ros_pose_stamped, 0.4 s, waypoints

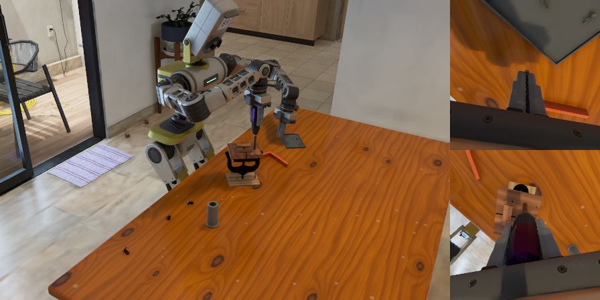R 405 -135 279, 1 1 -100, 90 -43 0, 32. L 359 235 56, -8 -24 -97, 92 -40 2, 2. Base. Camera 1086 -1568 993, -44 77 -47, 86 51 3
right_pose: {position: {x: 0.4047, y: -0.1348, z: 0.2785}, orientation: {x: -0.846, y: -0.533, z: -0.006, w: 0.002}}
right_gripper: {position: 0.0322}
left_pose: {position: {x: 0.3594, y: 0.2348, z: 0.0556}, orientation: {x: 0.829, y: 0.544, z: -0.100, w: 0.077}}
left_gripper: {position: 0.0018}
base: {forward: 0.0000, left: 0.0000, turn_left: 0.000}

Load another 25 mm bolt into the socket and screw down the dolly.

right_pose: {position: {x: 0.4052, y: -0.1350, z: 0.2712}, orientation: {x: -0.846, y: -0.533, z: -0.004, w: 0.004}}
right_gripper: {position: 0.0222}
left_pose: {position: {x: 0.3266, y: 0.1921, z: 0.0756}, orientation: {x: 0.931, y: 0.246, z: -0.161, w: 0.215}}
left_gripper: {position: 0.0000}
base: {forward: 0.0002, left: 0.0000, turn_left: -0.001}
